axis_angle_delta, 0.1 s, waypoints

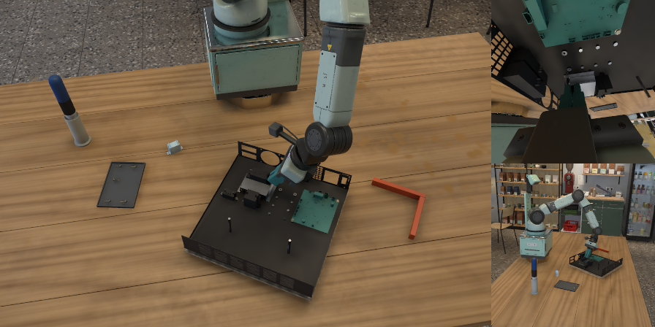R 418 -10 66, -30 -40 -87, 84 -53 -4, 6. Camera 1050 -164 892, -64 8 -76, 15 99 -2

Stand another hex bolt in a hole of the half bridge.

position: 0.0 0.1 0.0; rotation: 0.60 -0.62 0.50 0.1; gripper: 0.4
